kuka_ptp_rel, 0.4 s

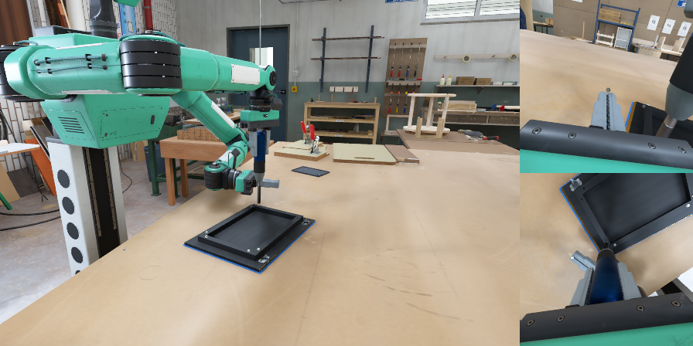R joints 92 2 -92 90 -88 88 -68, 510 124 199, 0 0 -100, -42 -91 1, 34. L joints 28 41 -78 119 -51 -90 -85, 533 197 78, 97 25 -5, 26 -97 1, 2. Torso joints 612. Base. Camera 913 -687 391, -43 86 -28, 90 44 0

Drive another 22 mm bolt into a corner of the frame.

R: PTP_REL {A1 3.73, A2 -6.17, A3 3.26, A4 -10.16, A5 3.45, A6 3.79, A7 -3.76}
R: GRIP(0.2)
L: PTP_REL {A1 -0.01, A2 0.01, A3 0.01, A4 -0.05, A5 0.01, A6 0.04, A7 0.05}
L: GRIP(0.0)
